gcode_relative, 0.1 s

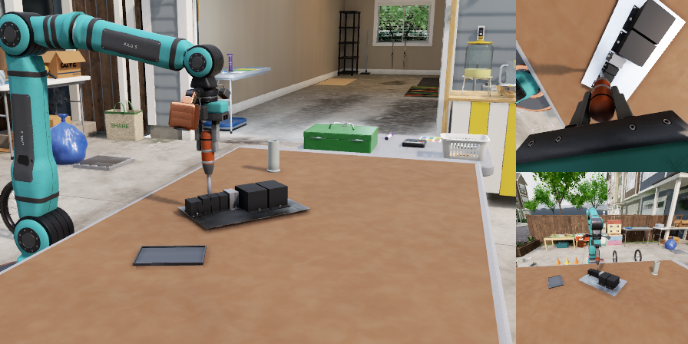R 613 -20 180, 1 1 -100, 100 -9 1, 35. Camera 1116 -1372 475, -25 94 -25, 97 26 0

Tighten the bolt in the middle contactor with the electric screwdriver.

G91 G1 X0.0 Y0.0 Z0.0 A0.0 B0.0 C0.0 S24.6
